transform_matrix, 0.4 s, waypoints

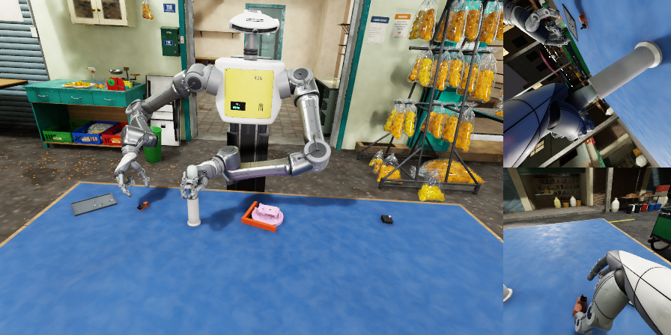R 478 -399 76, 25 53 -81, 88 -48 -4, 43, tips 12 10 131, 17 92 132, 7 47 80, -11 43 71. L 630 -160 155, 99 0 -14, 2 100 9, 0, tips 19 -51 133, 17 -65 134, 7 -41 79, -10 -36 71. Base. Camera 1391 39 628, -90 -1 -43, -3 100 5
right matrix: 0.412 0.875 0.254 0.478 0.697 -0.482 0.531 -0.399 0.587 -0.042 -0.809 0.076; gripper: 0.043; thumb: 0.012 0.010 0.131; index: 0.017 0.092 0.132; middle: 0.007 0.047 0.080; ring: -0.011 0.043 0.071
left matrix: -0.144 0.017 0.989 0.630 0.094 0.996 -0.004 -0.160 -0.985 0.092 -0.145 0.155; gripper: 0.000; thumb: 0.019 -0.051 0.133; index: 0.017 -0.065 0.134; middle: 0.007 -0.041 0.079; ring: -0.010 -0.036 0.071
base: 0.000 0.000 0.000

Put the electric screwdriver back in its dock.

right gripper: 0.044; index: 0.016 0.092 0.133
left matrix: -0.149 0.018 0.989 0.631 0.093 0.996 -0.004 -0.160 -0.984 0.092 -0.150 0.151; thumb: 0.019 -0.054 0.132; index: 0.017 -0.063 0.133; middle: 0.007 -0.043 0.074; ring: -0.010 -0.041 0.066
